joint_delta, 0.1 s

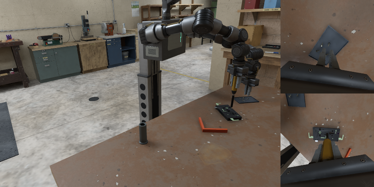R joints 105 4 -125 73 -61 24 101, 608 -103 200, 0 0 -100, 87 -50 0, 28. L joints 79 8 -103 44 -72 3 14, 637 178 53, -1 0 -100, 92 -40 -1, 12. Torso joints 765. Base. Camera 856 -1283 624, -60 70 -39, 77 63 -5

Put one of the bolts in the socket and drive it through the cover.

R501501501502500500501472 L492486489468510506486500 B500500500
